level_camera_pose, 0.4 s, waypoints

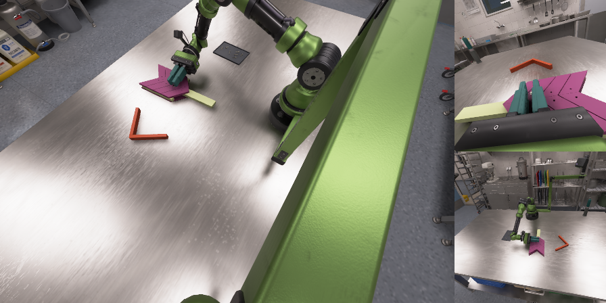R -209 470 502, -44 16 -88, -89 5 45, 13. Camera 1282, 0 92 40, 100 0 0
R448617376456516412411505545013

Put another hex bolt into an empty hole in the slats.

R453610380476526406404505526013
